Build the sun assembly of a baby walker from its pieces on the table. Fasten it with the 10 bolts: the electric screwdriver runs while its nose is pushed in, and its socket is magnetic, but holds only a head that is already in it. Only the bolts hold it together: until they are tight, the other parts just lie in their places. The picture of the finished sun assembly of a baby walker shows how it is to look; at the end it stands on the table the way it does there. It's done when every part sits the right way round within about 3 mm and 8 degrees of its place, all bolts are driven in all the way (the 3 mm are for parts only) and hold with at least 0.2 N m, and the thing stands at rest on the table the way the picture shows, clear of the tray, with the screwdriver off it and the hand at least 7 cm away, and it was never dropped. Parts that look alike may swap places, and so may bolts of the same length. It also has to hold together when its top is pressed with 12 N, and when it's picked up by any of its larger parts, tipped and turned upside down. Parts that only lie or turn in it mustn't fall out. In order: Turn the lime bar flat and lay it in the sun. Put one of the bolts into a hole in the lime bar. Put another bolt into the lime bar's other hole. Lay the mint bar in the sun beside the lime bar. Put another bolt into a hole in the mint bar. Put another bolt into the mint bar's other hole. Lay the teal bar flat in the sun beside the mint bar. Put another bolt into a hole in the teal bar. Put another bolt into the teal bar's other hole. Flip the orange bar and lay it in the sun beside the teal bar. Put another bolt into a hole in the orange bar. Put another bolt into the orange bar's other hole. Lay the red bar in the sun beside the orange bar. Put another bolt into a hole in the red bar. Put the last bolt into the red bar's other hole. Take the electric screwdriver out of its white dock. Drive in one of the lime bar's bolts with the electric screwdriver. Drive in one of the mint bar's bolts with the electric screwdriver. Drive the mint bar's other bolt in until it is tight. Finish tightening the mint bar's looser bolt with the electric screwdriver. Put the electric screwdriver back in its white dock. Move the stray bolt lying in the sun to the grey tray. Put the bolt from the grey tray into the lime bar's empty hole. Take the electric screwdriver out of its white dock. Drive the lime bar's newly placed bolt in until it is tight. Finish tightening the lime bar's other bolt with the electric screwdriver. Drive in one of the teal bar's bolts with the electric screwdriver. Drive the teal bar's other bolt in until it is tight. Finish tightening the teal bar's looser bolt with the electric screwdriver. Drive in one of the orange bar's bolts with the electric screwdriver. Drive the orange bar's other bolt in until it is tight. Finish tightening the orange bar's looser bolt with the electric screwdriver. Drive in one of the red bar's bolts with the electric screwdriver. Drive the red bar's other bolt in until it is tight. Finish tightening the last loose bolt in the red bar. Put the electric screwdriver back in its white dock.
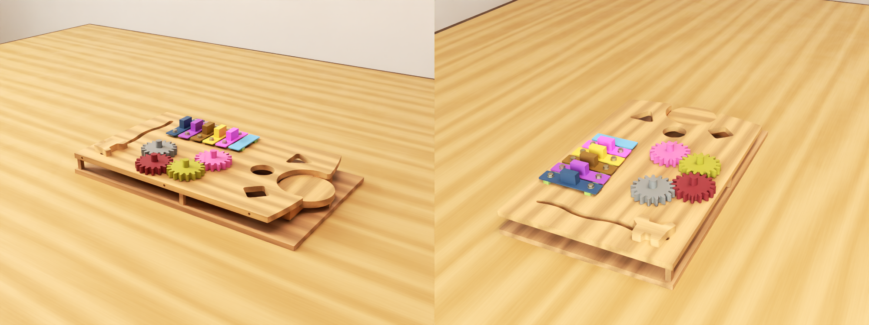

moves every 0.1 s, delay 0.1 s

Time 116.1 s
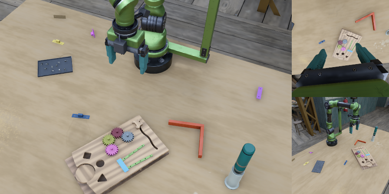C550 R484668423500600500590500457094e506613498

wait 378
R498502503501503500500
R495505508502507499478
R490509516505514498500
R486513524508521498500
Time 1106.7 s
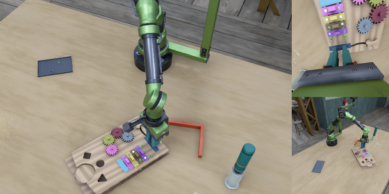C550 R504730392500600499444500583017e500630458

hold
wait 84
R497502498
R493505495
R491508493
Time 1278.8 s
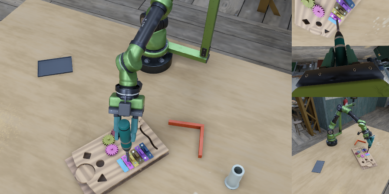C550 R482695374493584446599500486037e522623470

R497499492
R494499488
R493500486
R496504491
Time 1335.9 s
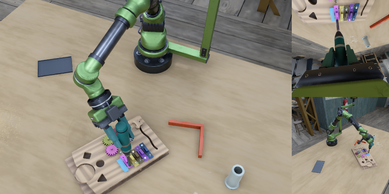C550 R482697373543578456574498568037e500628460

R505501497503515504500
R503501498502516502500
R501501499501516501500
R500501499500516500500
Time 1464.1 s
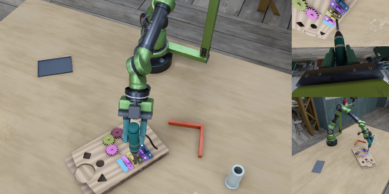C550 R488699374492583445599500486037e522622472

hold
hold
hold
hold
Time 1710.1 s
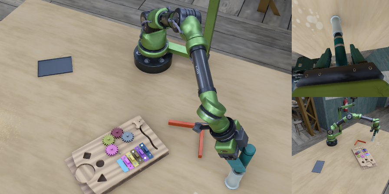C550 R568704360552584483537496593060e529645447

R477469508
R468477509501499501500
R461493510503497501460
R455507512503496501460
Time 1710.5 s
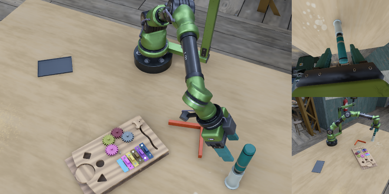C550 R556694364551585484536496593060e525639451

R451515514503495501460
R450519513503496501500
R451520512502497500460
R451520512
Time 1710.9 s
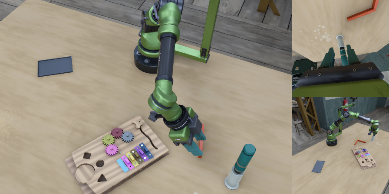C550 R537699369551585490531493595040e516636451

R451519512501499500500
R451518513500499500500
R452519514499500500500
R453519513498501499500
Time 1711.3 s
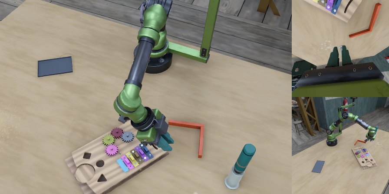C550 R513709376552585492528492596015e508636451

R452520511498501499500
R451520512497502500500
R452519513496503501500
R457518510496503501500
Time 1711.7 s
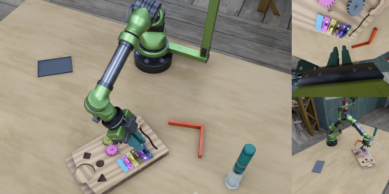C550 R491718382552584486531496595015e499637450

R465517508497503501500
R478516506498502500500
R490515503499501500500
R497512501
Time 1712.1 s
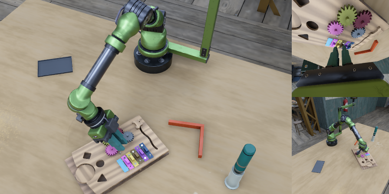C550 R479725385552583481534500594015e493640449

R499508500
hold
hold
R500500500
hold
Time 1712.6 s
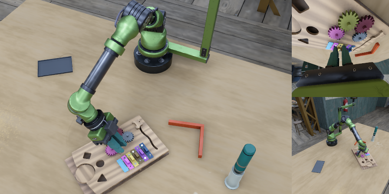C550 R478728385551584481534500594015e492641448

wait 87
R500501500
R501506500
R501511500
R501511500
R501509500
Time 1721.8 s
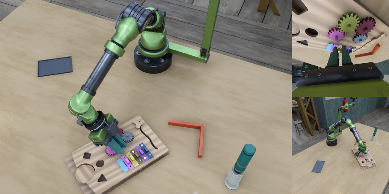C550 R478730385551584481534500594015e492642447

R501507500
R500506500
R500506500
R500505500
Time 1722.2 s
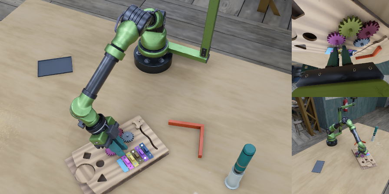C550 R479734385551584481534500594015e492644446

hold
hold
hold
hold
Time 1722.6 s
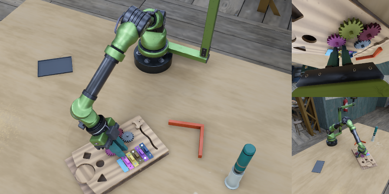C550 R479735385551584481534500594015e492644446

hold
hold
hold
hold
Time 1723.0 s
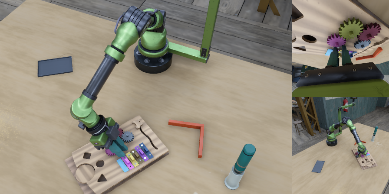C550 R479735385551584481534500594015e492644446

hold
hold
hold
hold
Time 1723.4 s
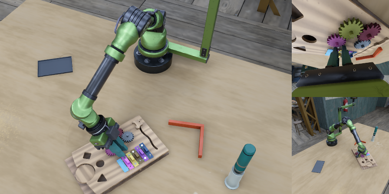C550 R479735385551584481534500594015e492644446

hold
hold
hold
hold
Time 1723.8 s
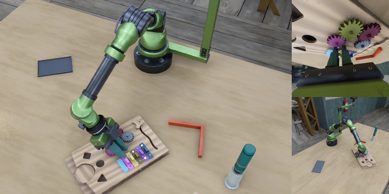C550 R479735385551584481534500594015e492644446

hold
hold
hold
hold
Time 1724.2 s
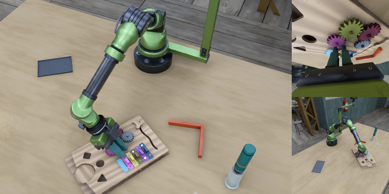C550 R479735385551584481534500594015e492644446

hold
hold
hold
hold
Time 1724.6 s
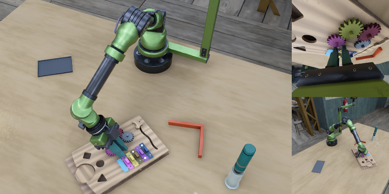C550 R479735385551584481534500594015e492644446

hold
hold
hold
hold
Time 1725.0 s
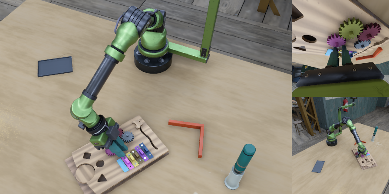C550 R479735385551584481534500594015e492644446

hold
hold
hold
hold
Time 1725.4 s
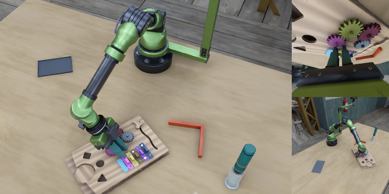C550 R479735385551584481534500594015e492644446

hold
hold
hold
hold
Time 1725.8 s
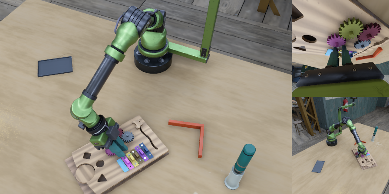C550 R479735385551584481534500594015e492644446

hold
hold
hold
hold
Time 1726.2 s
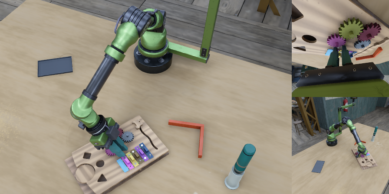C550 R479735385551584481534500594015e492644446

hold
hold
hold
hold
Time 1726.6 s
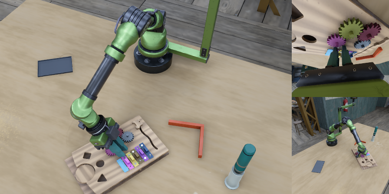C550 R479735385551584481534500594015e492644446

hold
hold
hold
hold
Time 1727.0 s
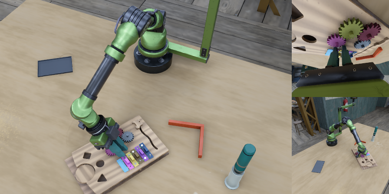C550 R479735385551584481534500594015e492644446

hold
hold
hold
hold
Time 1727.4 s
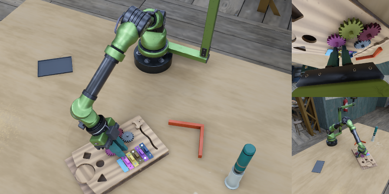C550 R479735385551584481534500594015e492644446

hold
hold
hold
hold
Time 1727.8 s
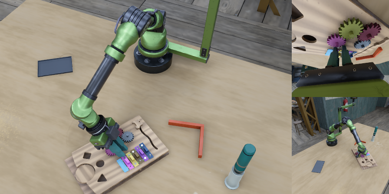C550 R479735385551584481534500594015e492644446

hold
hold
hold
hold
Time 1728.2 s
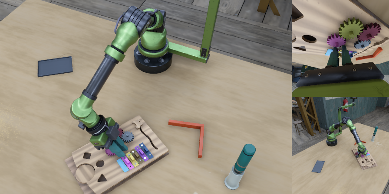C550 R479735385551584481534500594015e492644446

hold
hold
hold
hold
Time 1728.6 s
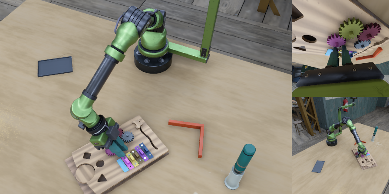C550 R479735385551584481534500594015e492644446

hold
hold
hold
hold
hold
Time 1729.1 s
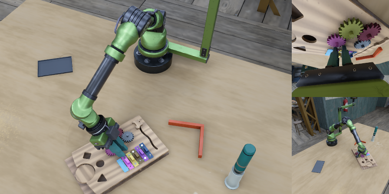C550 R479735385551584481534500594015e492644446

hold
hold
hold
hold
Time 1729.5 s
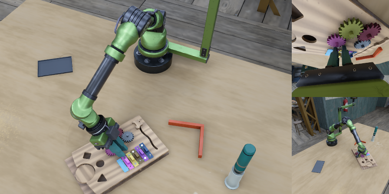C550 R479735385551584481534500594015e492644446

hold
hold
hold
hold
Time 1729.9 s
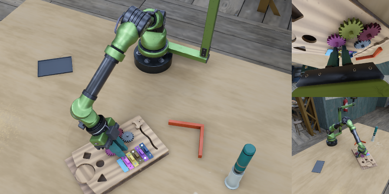C550 R479735385551584481534500594015e492644446

hold
hold
hold
hold
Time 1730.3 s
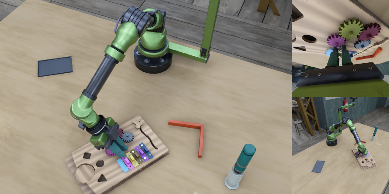C550 R479735385551584481534500594015e492644446

hold
hold
hold
hold
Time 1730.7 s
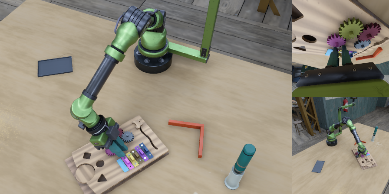C550 R479735385551584481534500594015e492644446

hold
hold
hold
hold
